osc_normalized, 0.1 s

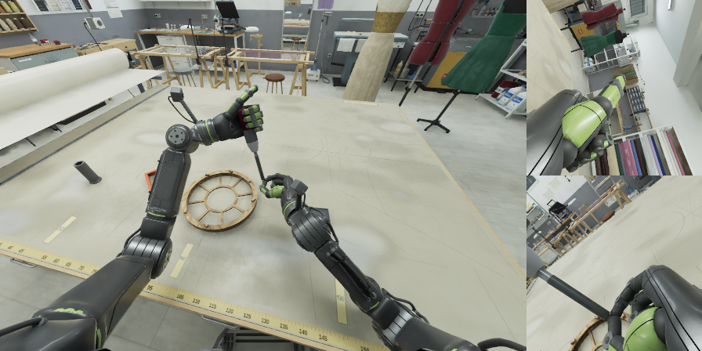R 474 3 965, 51 81 -28, 83 -55 -8, 0, tips 18 41 106, 19 53 107, 7 45 62, -10 43 56, -22 42 51. L 513 -5 1176, -36 -86 35, -88 44 16, 0, tips 65 -95 79, 22 -35 68, 5 -33 68, -11 -32 68, -29 -45 76. Base. Head 0 45. Camera 104 0 1365, 70 0 -71, 0 -100 0

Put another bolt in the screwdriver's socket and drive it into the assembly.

[0.000, 0.000, 0.000, 0.000, 0.000, 0.000, 1.00, 0.000, 0.000, 0.000, 0.000, 0.000, 0.000, 0.000, 0.000, 0.000, 0.000, 0.000, 0.000, 0.000, 0.000, 0.000, 0.000, 0.000, 0.000, 0.000, 0.000, 0.000, 1.00, 0.000, 0.000, 0.000, 0.000, 0.000, 0.000, 0.000, 0.000, 0.000, 0.000, 0.000, 0.000, 0.000, 0.000, 0.000, 0.000, 0.000, 0.000, 0.000, 0.000]
